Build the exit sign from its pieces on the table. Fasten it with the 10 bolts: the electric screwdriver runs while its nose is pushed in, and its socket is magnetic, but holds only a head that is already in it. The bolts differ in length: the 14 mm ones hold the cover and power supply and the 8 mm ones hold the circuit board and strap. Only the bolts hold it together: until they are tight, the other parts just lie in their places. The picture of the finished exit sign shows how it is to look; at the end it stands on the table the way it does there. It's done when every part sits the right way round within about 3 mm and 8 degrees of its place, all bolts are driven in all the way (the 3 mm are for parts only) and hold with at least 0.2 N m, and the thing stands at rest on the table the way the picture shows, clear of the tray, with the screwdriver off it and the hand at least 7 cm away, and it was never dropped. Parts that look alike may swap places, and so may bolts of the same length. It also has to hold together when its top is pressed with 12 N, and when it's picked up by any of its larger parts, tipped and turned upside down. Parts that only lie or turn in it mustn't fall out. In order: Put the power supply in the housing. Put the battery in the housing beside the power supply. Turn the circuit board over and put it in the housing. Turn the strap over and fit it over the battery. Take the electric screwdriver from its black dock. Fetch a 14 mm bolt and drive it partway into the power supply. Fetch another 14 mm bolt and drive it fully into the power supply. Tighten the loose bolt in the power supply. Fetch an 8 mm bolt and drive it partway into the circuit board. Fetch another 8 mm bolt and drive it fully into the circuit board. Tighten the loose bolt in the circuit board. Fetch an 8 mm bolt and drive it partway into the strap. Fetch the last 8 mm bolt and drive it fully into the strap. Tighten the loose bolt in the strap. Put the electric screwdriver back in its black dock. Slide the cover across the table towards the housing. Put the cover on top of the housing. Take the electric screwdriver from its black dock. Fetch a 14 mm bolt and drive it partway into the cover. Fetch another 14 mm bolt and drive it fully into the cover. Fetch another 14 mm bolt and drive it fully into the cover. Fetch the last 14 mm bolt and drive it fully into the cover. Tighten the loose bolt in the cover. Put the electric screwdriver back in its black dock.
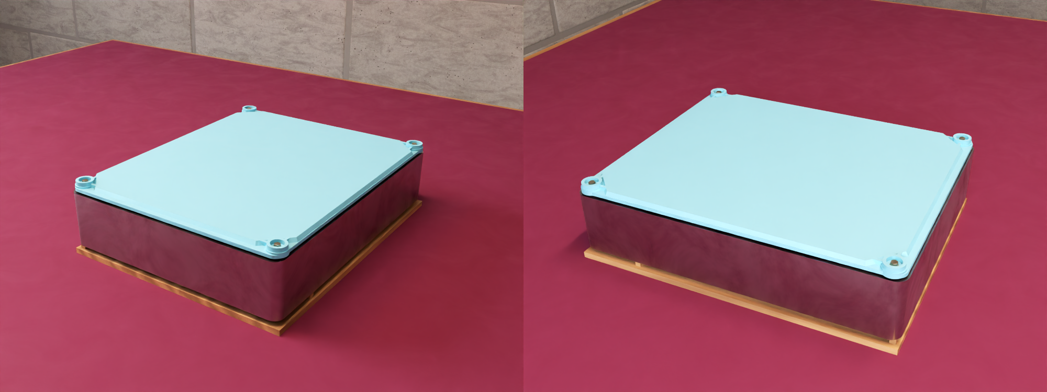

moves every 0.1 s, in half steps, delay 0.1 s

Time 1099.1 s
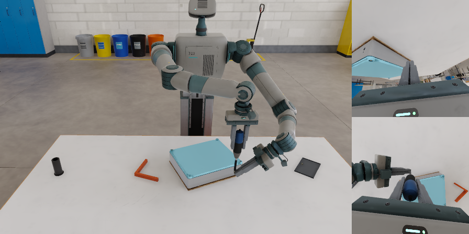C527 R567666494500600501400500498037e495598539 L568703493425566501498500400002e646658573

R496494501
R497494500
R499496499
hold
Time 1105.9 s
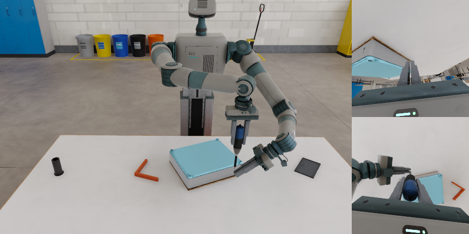C527 R567660493500600501400500498037e495595539 L568703493425566502498500400005e646658573

R495496523499498499500 L551498502494506500500
R495498534499496499500 L568498505479520496500
R495498542500494500500 L572500509462536490500
R495498551501494499500 L569502518450548488500
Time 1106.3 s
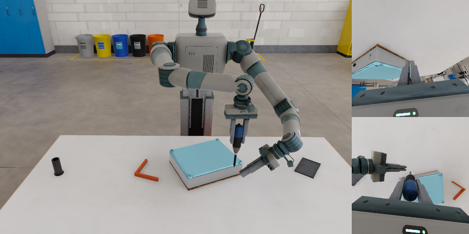C527 R567660497500600501400500496037e493595538 L577703493426567502492493401005e649657574

R493498558503492500500 L565504525446554486500
R493498561501492499500 L561506529445558485500
R491498561500492500500 L561506532445560485524
R492498562500492500500 L560504531446562486500e537480520
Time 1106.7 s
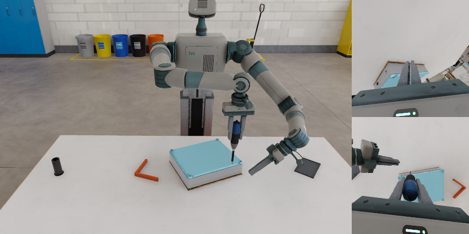C527 R566661506500600501400500492037e487596538 L588704497432574502461466415005e655655578

R491496564501494501500 L560504531449562486500
R491496564501494501500 L560504528449564486500
R489496562500492500500 L560506531452564486500
R489498562501492499500 L560506531452566486500
